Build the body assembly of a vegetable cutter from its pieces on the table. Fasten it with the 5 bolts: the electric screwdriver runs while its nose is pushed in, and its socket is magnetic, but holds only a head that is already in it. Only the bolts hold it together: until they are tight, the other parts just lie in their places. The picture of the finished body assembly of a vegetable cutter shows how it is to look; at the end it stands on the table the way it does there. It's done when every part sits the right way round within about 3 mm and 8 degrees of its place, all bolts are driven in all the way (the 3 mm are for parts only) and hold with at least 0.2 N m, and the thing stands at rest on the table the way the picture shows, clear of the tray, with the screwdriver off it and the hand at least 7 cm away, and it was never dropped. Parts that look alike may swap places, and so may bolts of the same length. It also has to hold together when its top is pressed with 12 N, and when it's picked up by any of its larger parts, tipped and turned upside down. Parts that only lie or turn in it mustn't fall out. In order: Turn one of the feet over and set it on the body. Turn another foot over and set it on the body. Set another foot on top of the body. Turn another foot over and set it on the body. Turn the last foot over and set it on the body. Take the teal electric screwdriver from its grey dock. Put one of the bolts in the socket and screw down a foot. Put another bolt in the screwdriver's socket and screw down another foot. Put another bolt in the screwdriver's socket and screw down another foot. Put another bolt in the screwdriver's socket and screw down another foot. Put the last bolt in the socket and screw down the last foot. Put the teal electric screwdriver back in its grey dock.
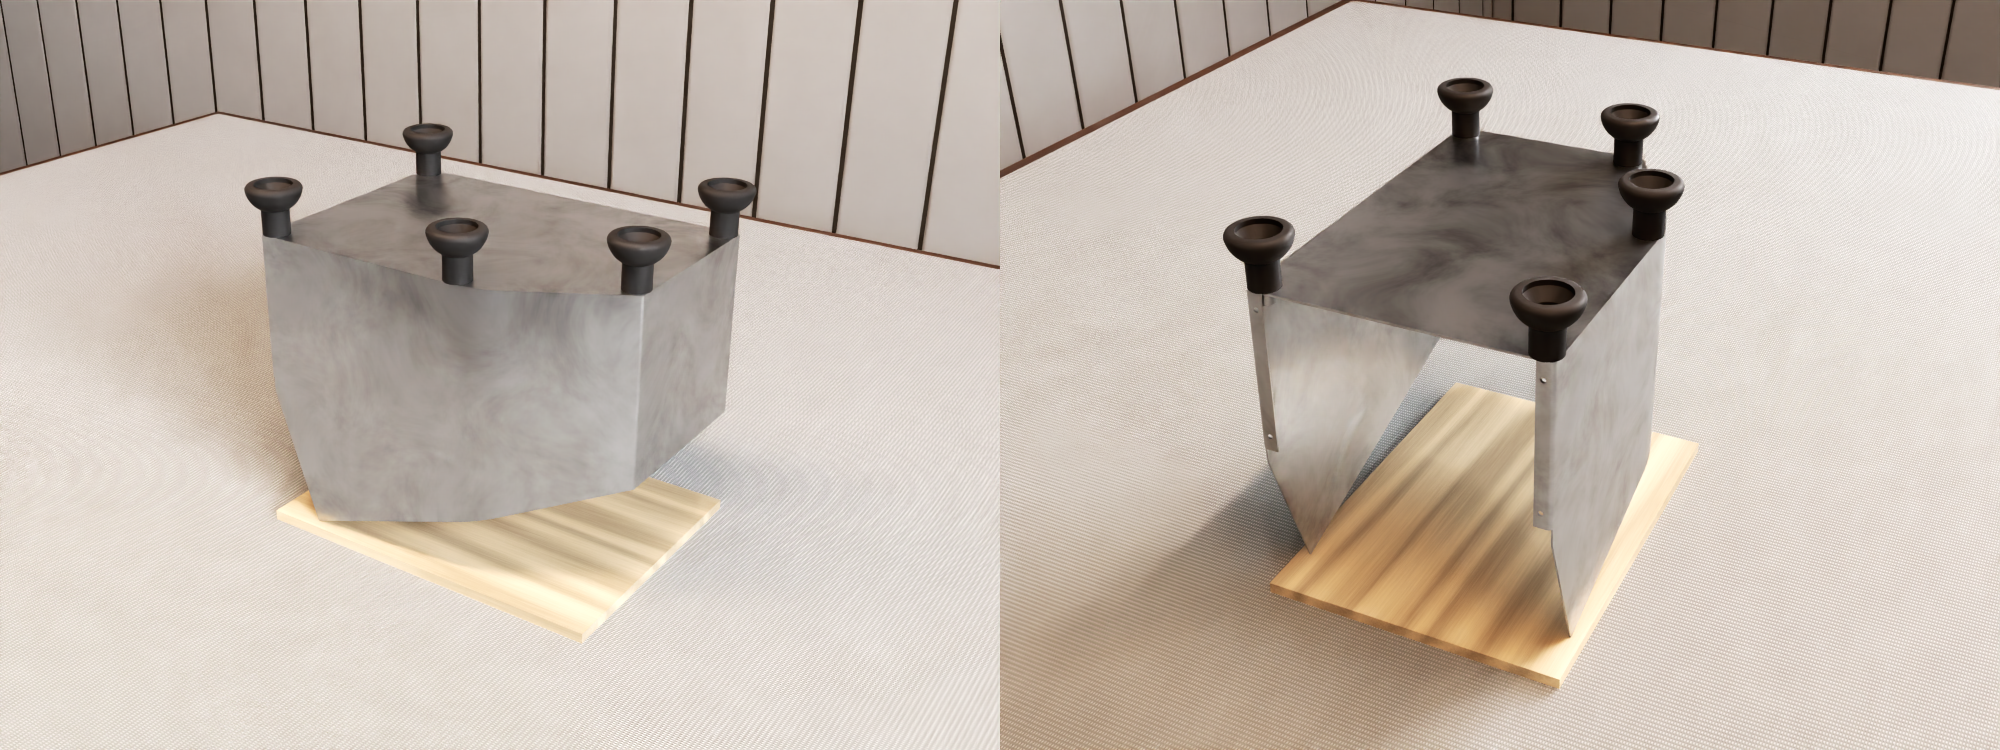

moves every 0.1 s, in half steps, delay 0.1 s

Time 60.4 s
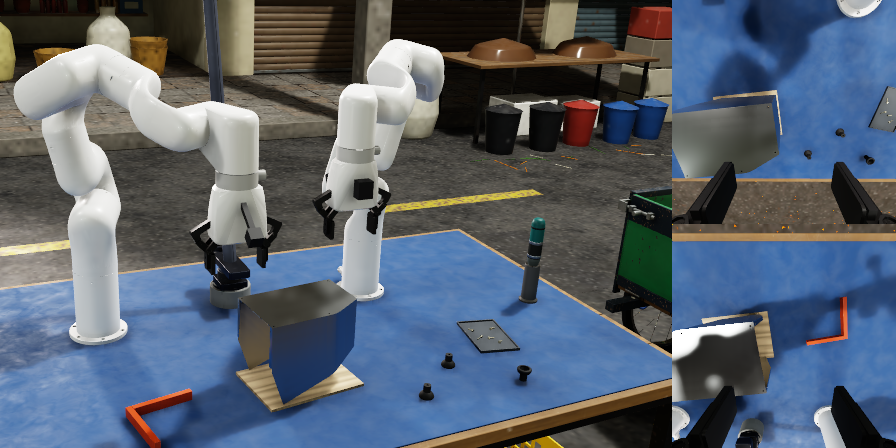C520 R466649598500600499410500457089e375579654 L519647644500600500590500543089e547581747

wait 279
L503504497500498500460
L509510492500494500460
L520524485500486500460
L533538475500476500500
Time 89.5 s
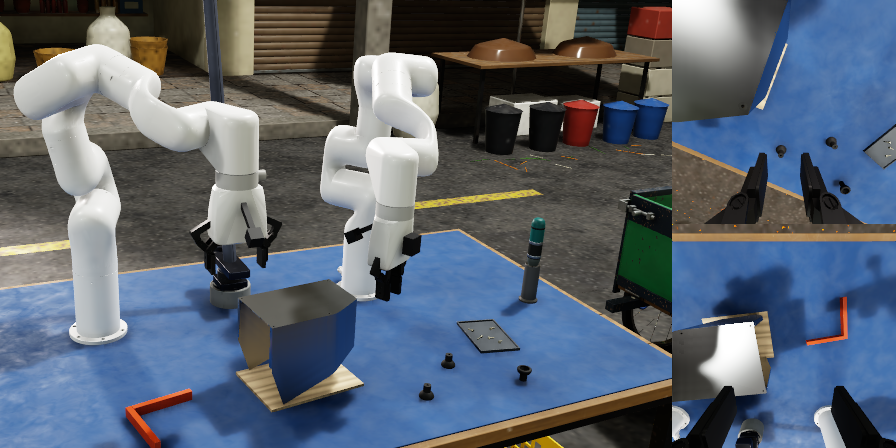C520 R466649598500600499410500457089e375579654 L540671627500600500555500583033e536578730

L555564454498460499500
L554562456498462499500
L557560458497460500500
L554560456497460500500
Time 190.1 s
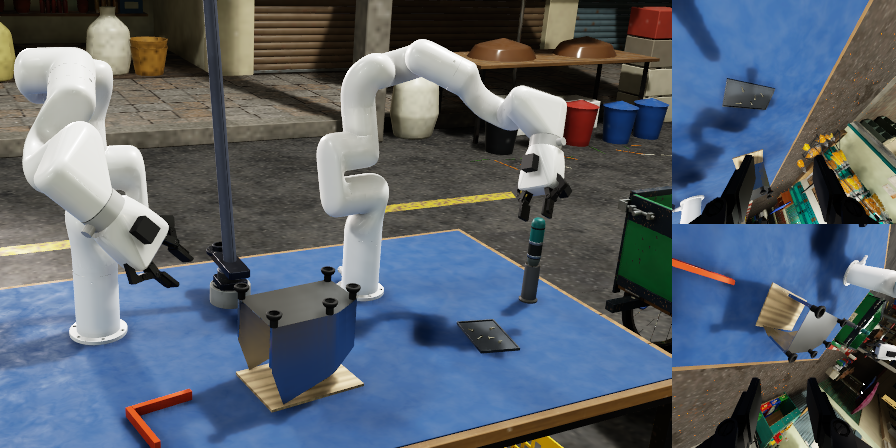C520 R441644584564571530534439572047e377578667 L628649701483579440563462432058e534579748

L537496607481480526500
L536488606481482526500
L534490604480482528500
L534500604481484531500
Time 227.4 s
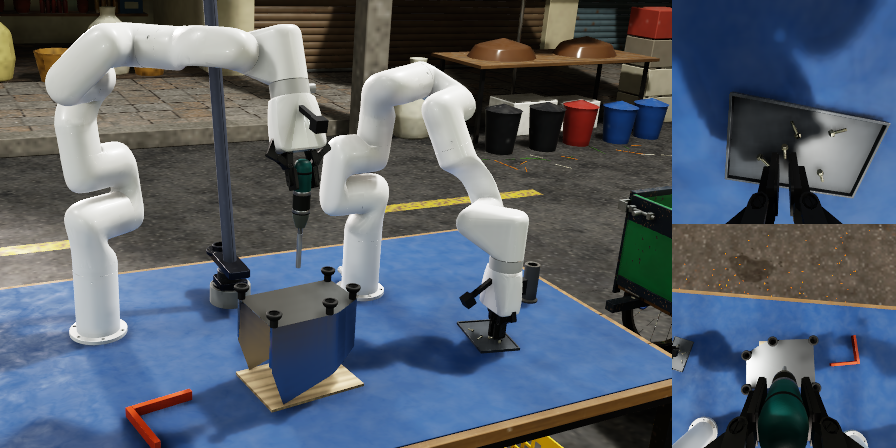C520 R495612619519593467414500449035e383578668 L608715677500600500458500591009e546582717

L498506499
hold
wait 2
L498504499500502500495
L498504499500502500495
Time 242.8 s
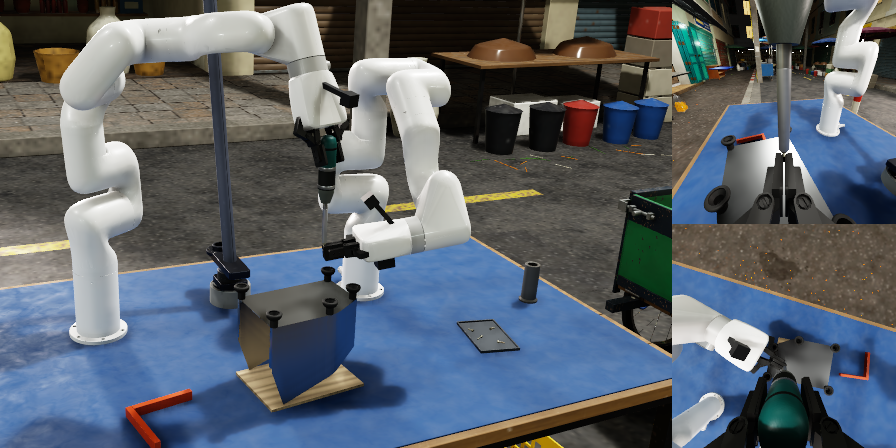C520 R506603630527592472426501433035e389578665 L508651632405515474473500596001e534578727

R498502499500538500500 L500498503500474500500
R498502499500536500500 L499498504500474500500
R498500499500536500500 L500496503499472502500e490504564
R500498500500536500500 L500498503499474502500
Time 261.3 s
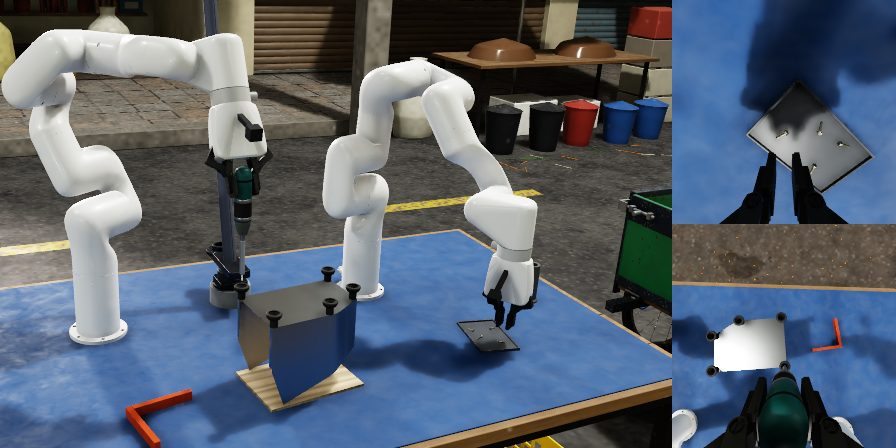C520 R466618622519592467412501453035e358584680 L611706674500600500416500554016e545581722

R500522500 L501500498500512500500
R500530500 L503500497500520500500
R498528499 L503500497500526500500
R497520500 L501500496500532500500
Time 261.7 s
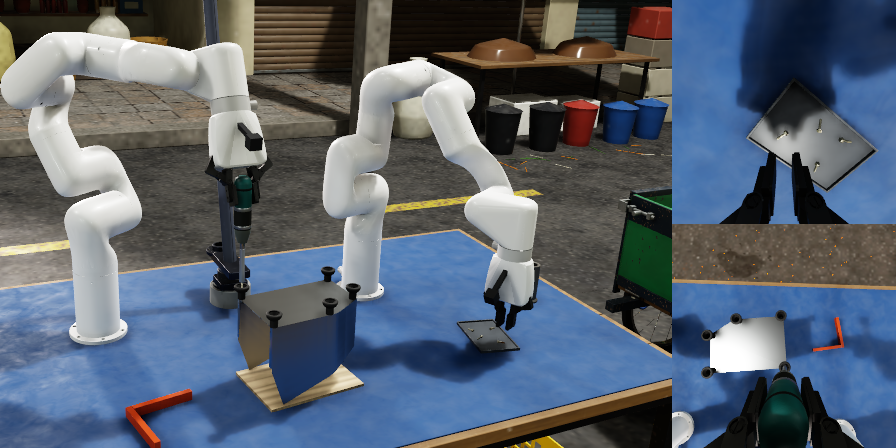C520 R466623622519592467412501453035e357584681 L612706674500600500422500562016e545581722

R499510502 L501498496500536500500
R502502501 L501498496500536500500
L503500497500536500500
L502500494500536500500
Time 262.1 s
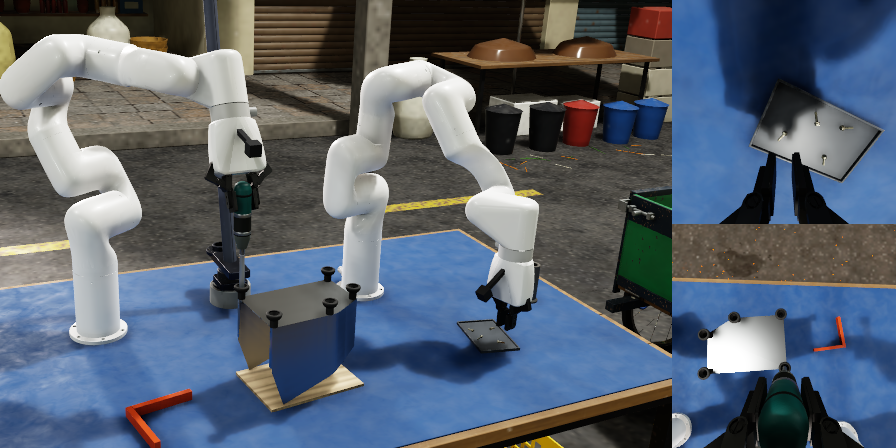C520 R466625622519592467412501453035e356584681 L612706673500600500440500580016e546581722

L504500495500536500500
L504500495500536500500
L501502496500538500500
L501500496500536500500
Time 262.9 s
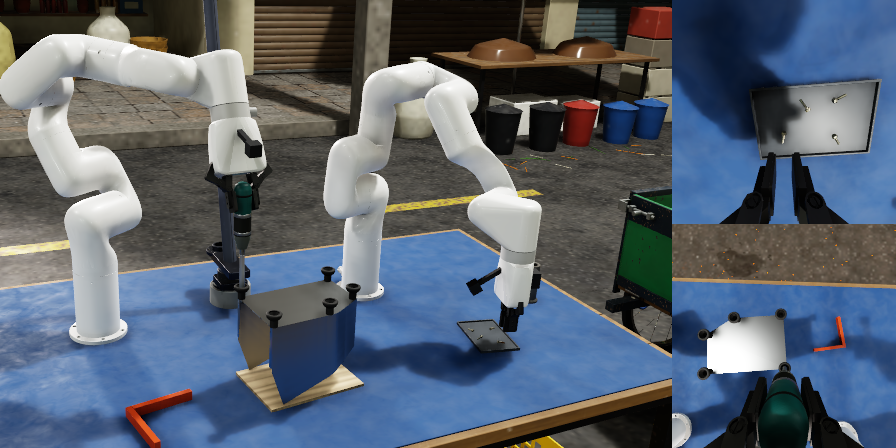C520 R466625622519592467412501453035e356584681 L613706671500600500486500599016e547581721

L501502498500512500500
hold
L498500499
hold
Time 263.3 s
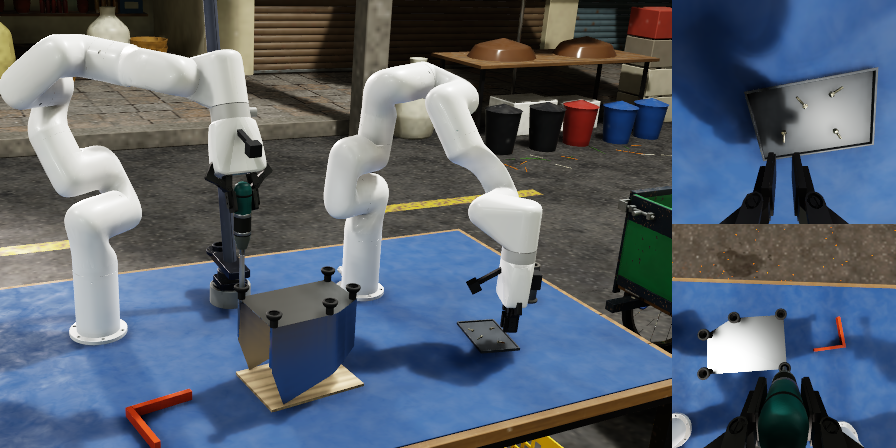C520 R466625622519592467412501453035e356584681 L613707671500600500494500600016e547581721

hold
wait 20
R499498502
R499502502
R497504503
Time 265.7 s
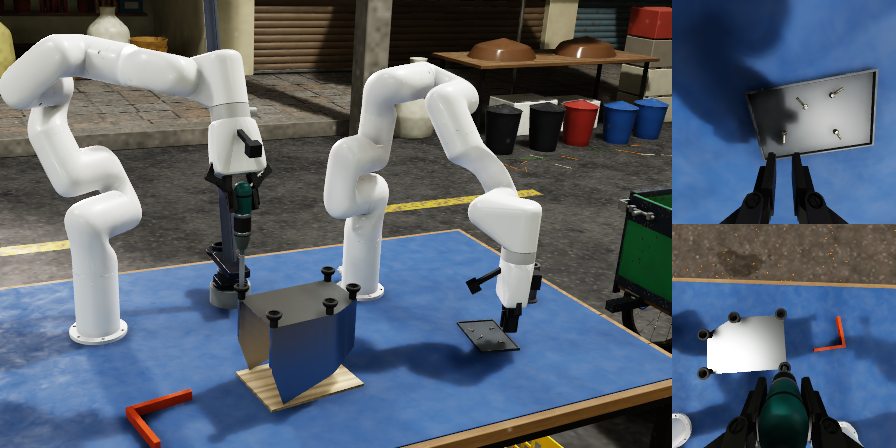C520 R466625622519592467412501453035e356584681 L613707671500600500493500600016e547581721

R499504502
hold
hold
hold
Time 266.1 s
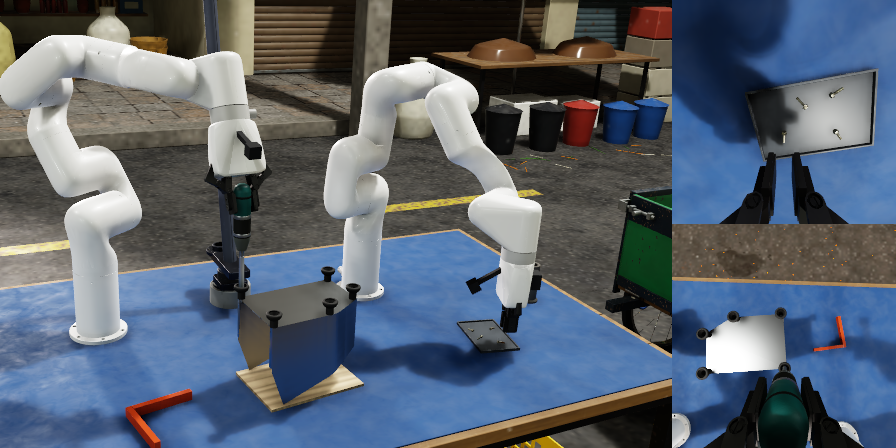C520 R466626622519592466412501453035e356585681 L613707671500600500493500600016e547581721

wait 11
L500500500500500500494
R500502500 L500500500501500496500
R501504498 L500502500501500493500
R501506498 L497504500502500488504
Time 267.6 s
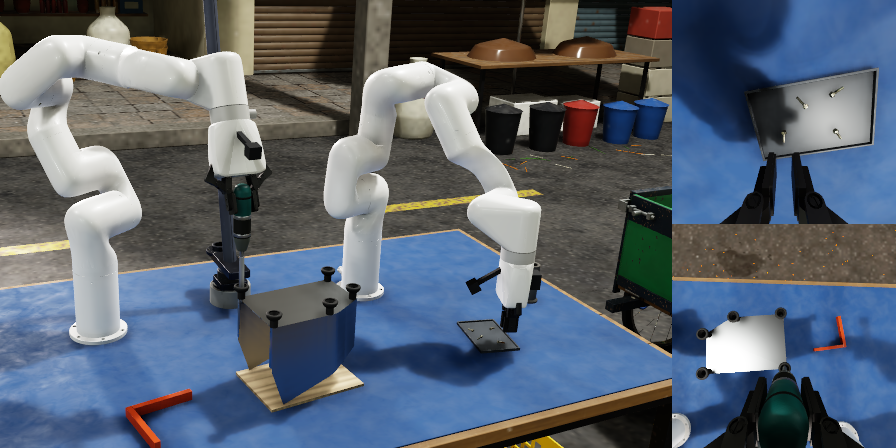C520 R466627622519592467412501453035e356585681 L613707671502600500494500600009e547581721

L499506502500500487500
R500502500 L499506502500500487500
L500506503501500486500
R502500501 L500506500501500486500
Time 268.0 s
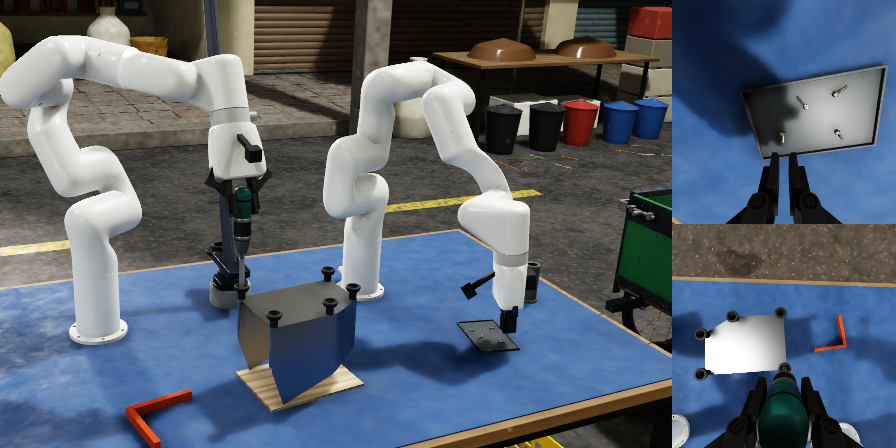C520 R466628622519592467412501453035e356585681 L613708671510599501493500600009e546581721

L500508500501500486500
R499498502 L500508500500500487500
R496498499 L497510497500500487500
R498498496 L502518501500500490500
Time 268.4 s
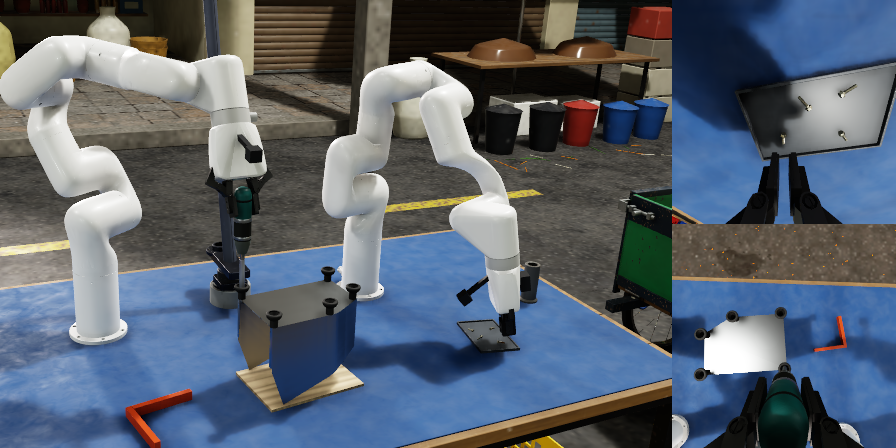C520 R466628622519592466412501453035e356585681 L613709671520598501493500600009e545581721

L500526500501500493500
R504500501 L502524501500500497500
R503500505 L500516500
R499500504 L500512500
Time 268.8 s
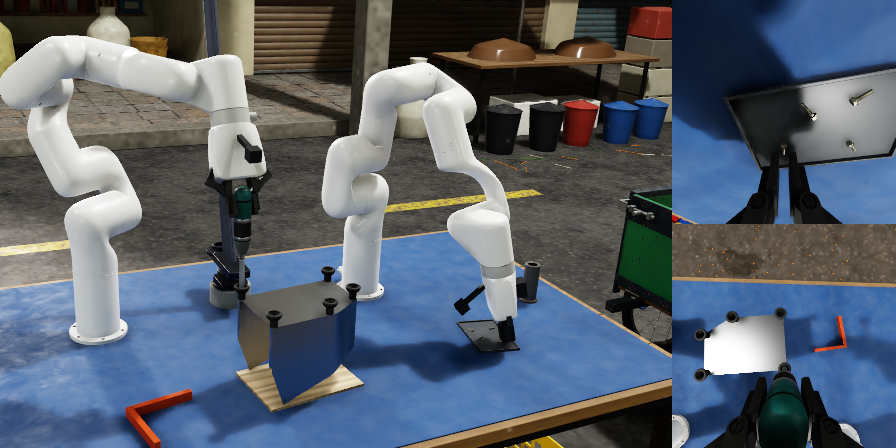C520 R466628622519592467412501453035e356585681 L613714671524597502493500600009e547582719

R494500501 L500510500
R495500496
R502500494 L500506500
R504500498
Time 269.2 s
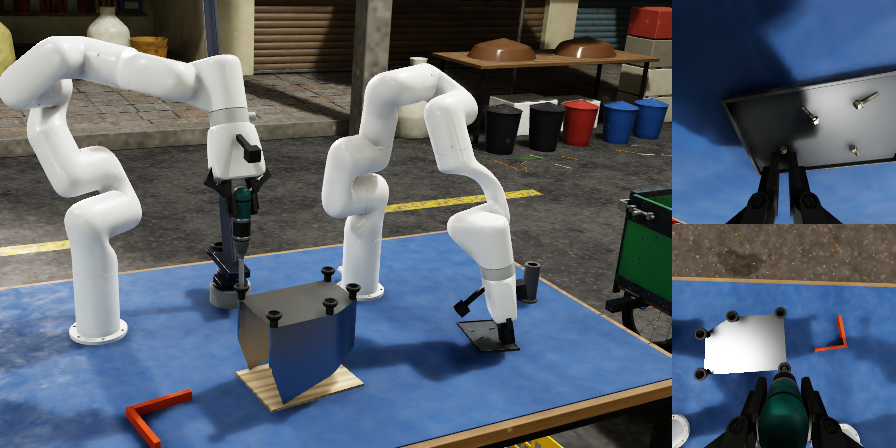C520 R466628622519592467412501453035e355585681 L613715671524597501493500600009e548582718

R505502504
R499502504
R496500502
R497500497
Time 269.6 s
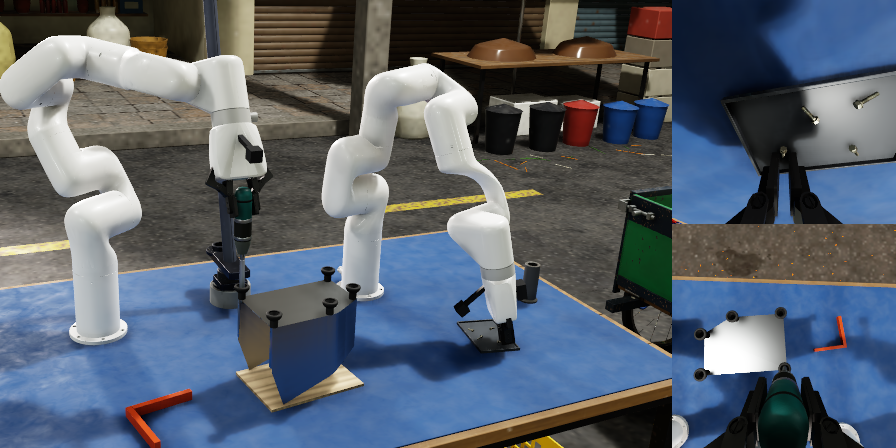C520 R466628622519592466412501453035e356584681 L613715671524597502493500600009e548582718

R500500497
R503500500
R503500503
hold
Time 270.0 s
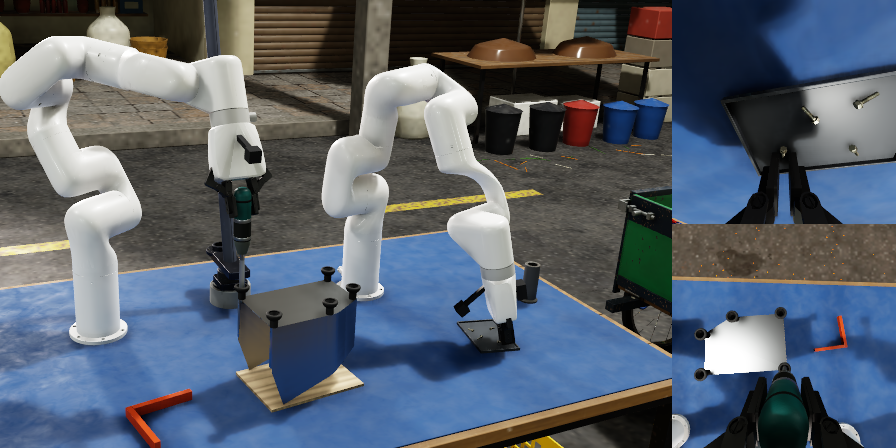C520 R466628622519592467412501453035e356585681 L613715671524597502493500600009e548582718

R499500502
L500506500500500500490
hold
hold
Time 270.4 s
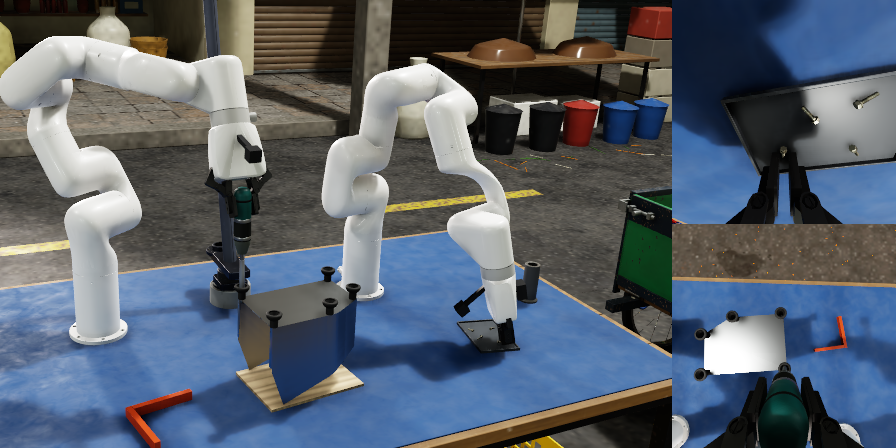C520 R466628622519592466412501453035e356585681 L613715671524597502493500600009e548582718

hold
L500500500
hold
hold
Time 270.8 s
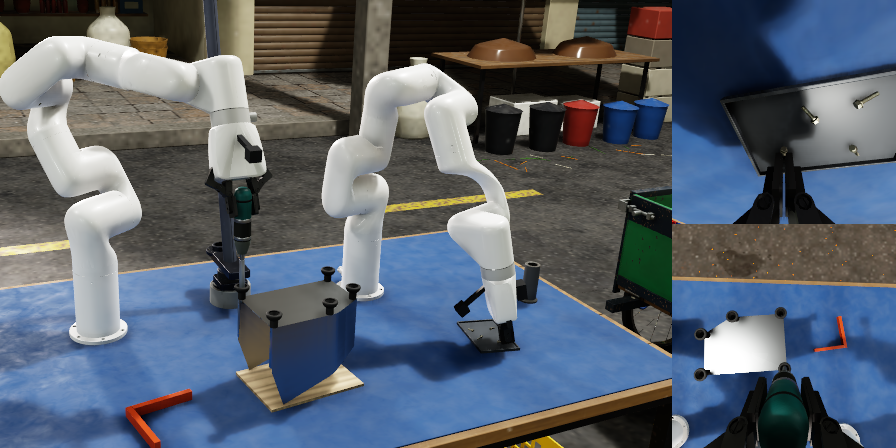C520 R466628622519592466412501453035e356585681 L613715671524597502493500600001e548582717

L500504500
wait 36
L500502500
L500496500
L500482500
L498462499
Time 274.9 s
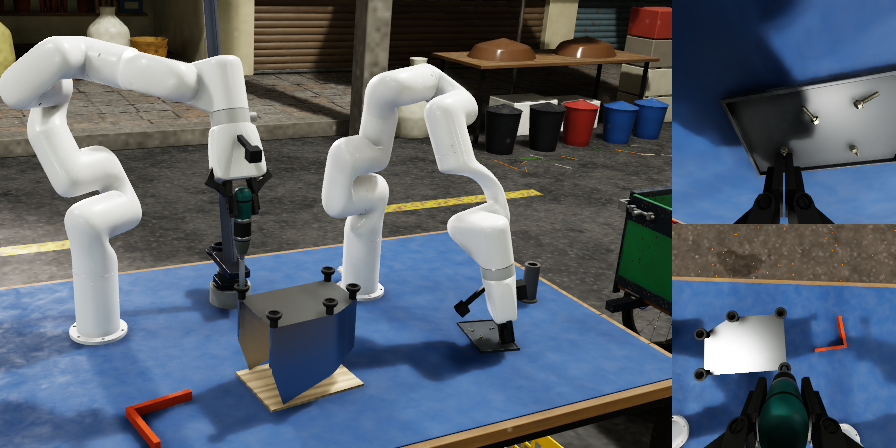C520 R466628622519592466412501453035e356585681 L613715671524597502493500600001e548582718

L484442497499500504500
L460430496498500512500
L432426492498498519500
L411436490497496526500
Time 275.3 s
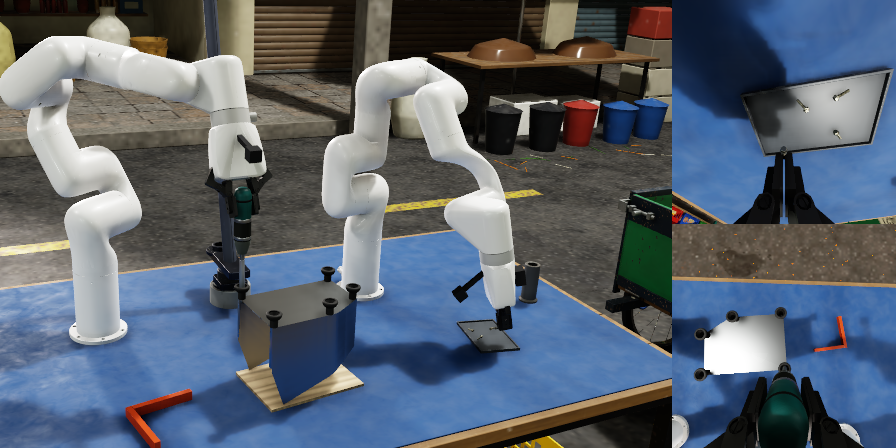C520 R466628622519592466412501453035e356585681 L609704671521598500493501600001e540579726

L398444487496496530500
L393446486496498533500
L393448483496498533500
L391444479496496533500
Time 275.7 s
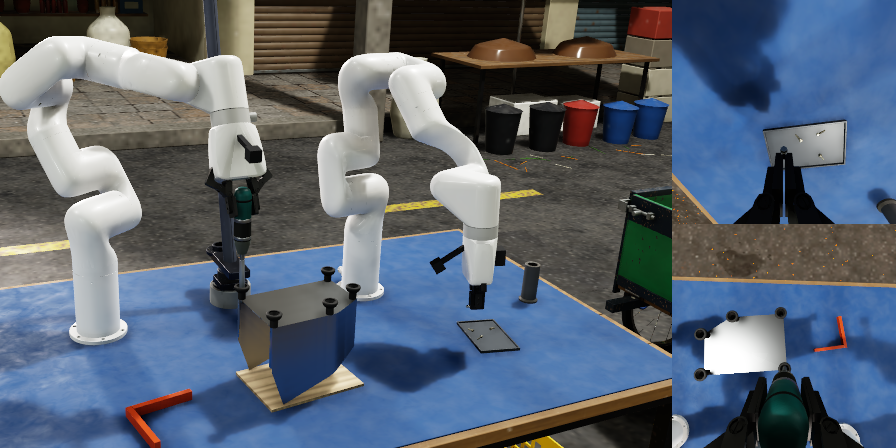C520 R466628622519592466412501453035e356585681 L590692668502600498491502600001e529578739

L392444472495496535500
L400446465495498535500
L403444455495498535500
L409446450498498534500
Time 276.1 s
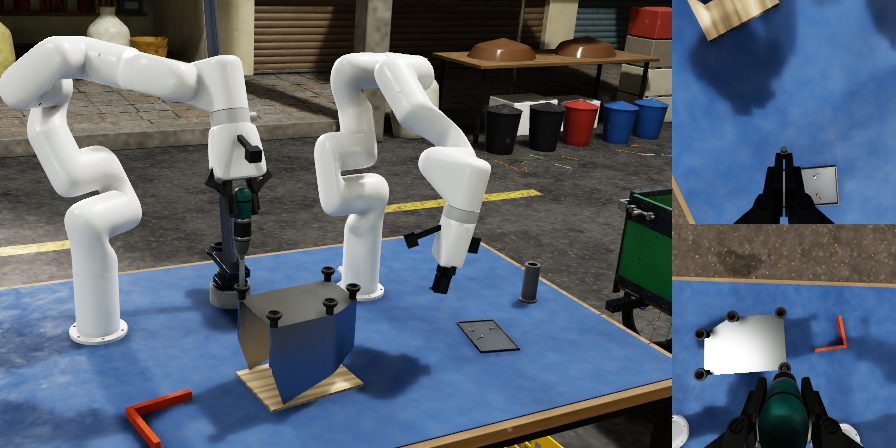C520 R466628622519592466412501453035e356585681 L568681663481598494488504599001e525579748

L410446443497498536500
L414444438497496536500
L419444432496496533500
L422444424496496533500
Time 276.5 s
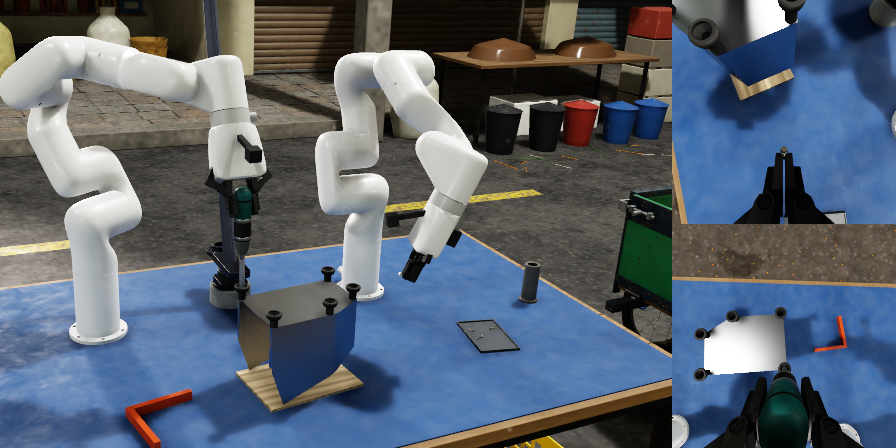C520 R466628622519592466412501453035e356585681 L550669652459591491485503599001e527579746

L423448423496498533500
L425452424498498532500
L420464428497498529500
L409480434497498526500
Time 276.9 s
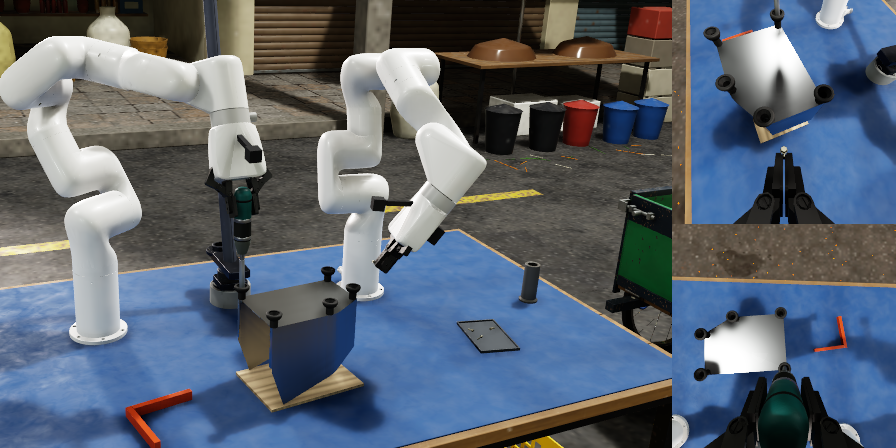C520 R466628622519592466412501453035e356585681 L535658637441580489483501598001e531578737

L402500447498498519500
L395518459
L395534474499498504500
L395544480
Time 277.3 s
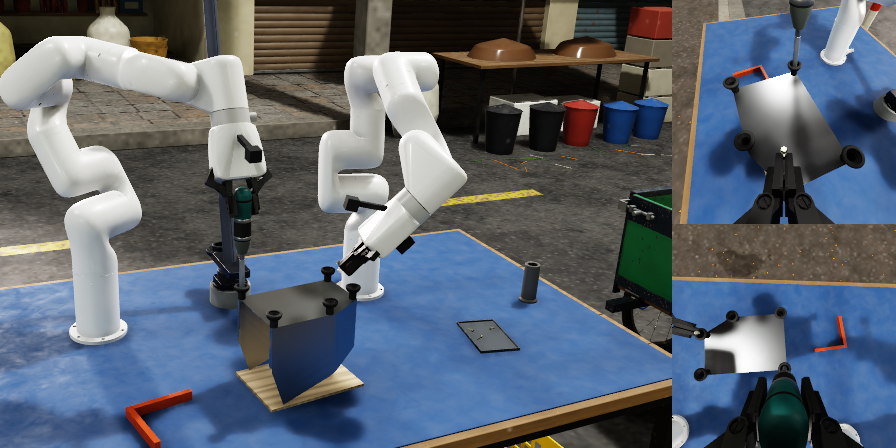C520 R466628622519592466412501453035e356585681 L515657625431571488482500598001e531578730

L413550484
L440552488
L471544492
L484530497
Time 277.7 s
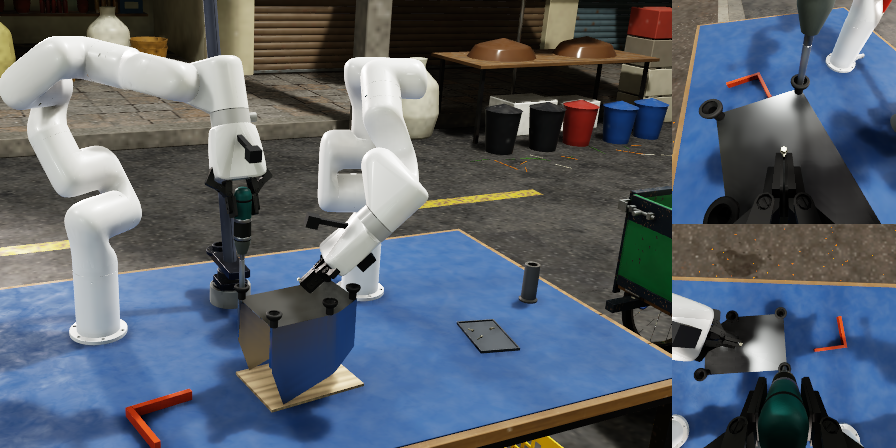C520 R466628622519592466412501453035e356585681 L498666622430571487482500598001e530578726

L493516497
L497510497
L498508499
hold
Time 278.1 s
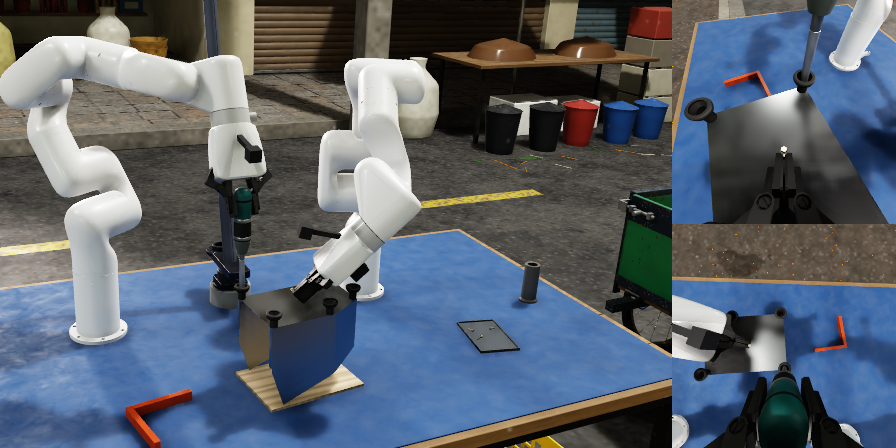C520 R466628622519592466412501453035e356585681 L496670621430570487481500598001e530579724

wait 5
R500502500
R500504500
R500508500
R500510500
hold
R500508500
R500510500
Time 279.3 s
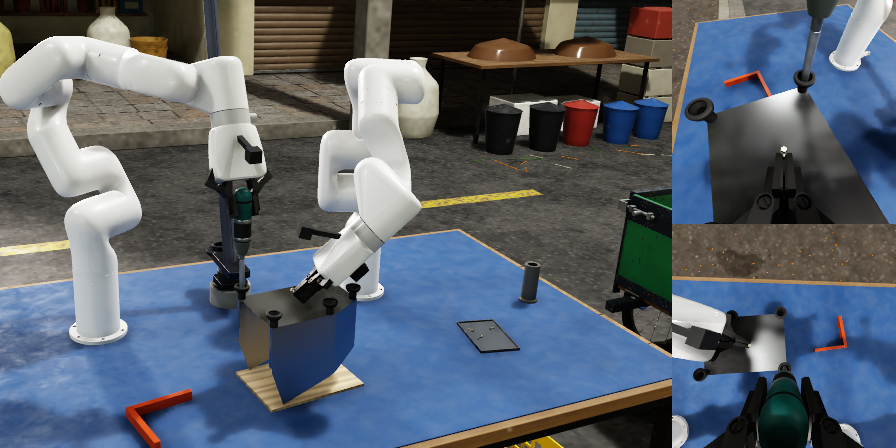C520 R466628622519592466412501453035e356585681 L496670621430570487481500598001e530579724

hold
R500510500
hold
hold
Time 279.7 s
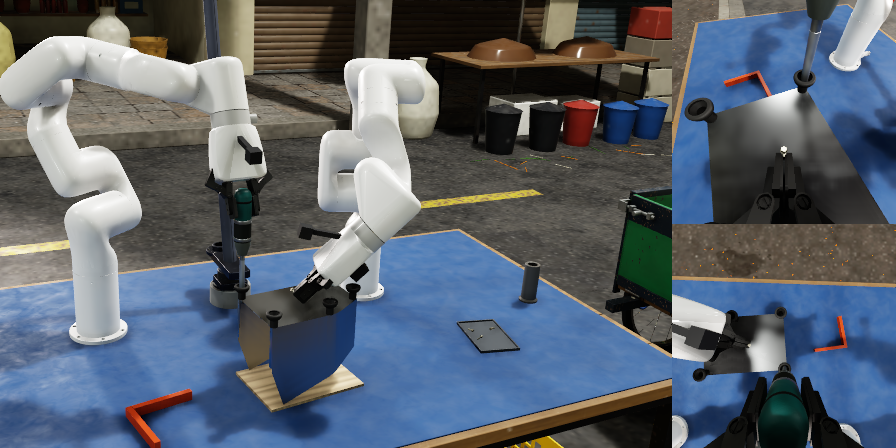C520 R466629622519592466412501453035e356585681 L496670621430570487481500598001e530579724

hold
L499508502
Re493500489
R498510499
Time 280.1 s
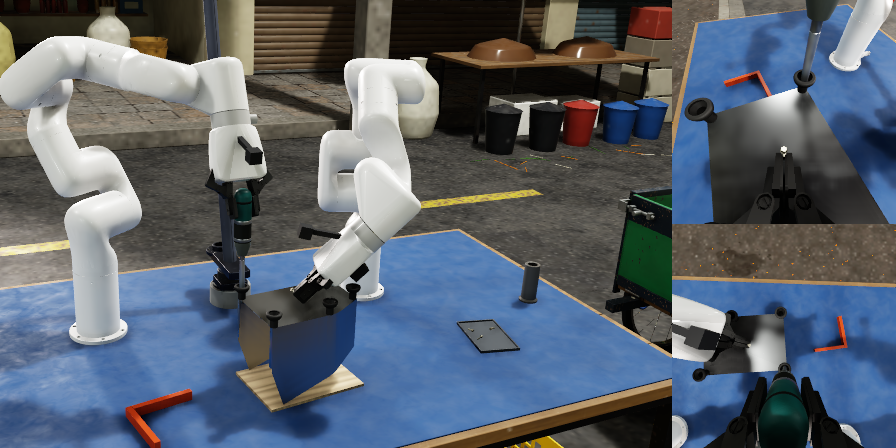C520 R466629622519592466412501453035e355585680 L496670621430570486481500598001e530579724

R498510499
hold
hold
R500510500
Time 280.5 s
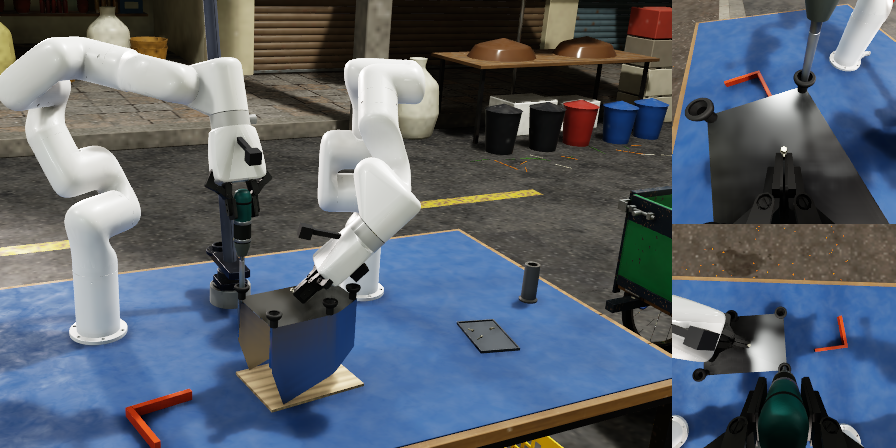C520 R466629622519592466412501453035e355585679 L496670621430570486481500598001e530579724

hold
R500510500
hold
R499510502
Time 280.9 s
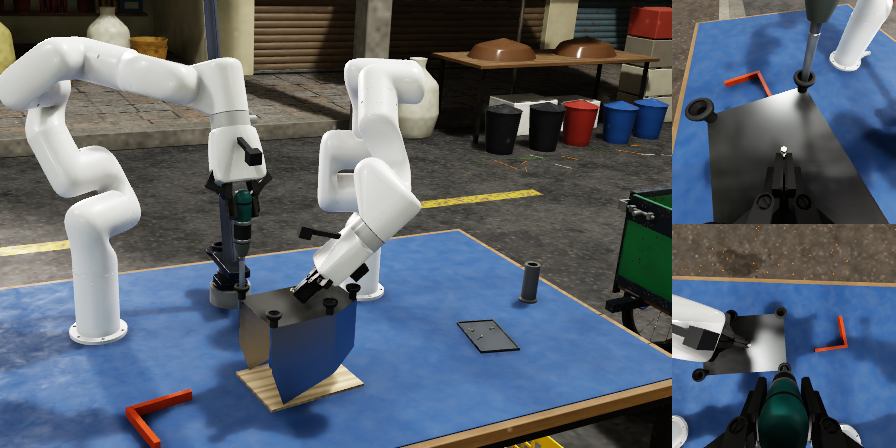C520 R466629622519592466412501453035e355585679 L496670621430570486481500598001e530579724

hold
R500510500
R500510500
hold
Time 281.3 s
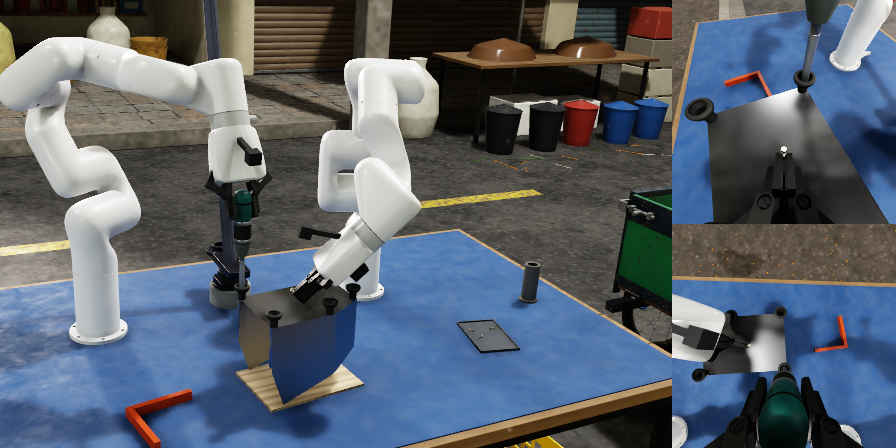C520 R466629622519592466412501453035e355585680 L496670621430570486481500598001e530579724

hold
R500512500
hold
hold
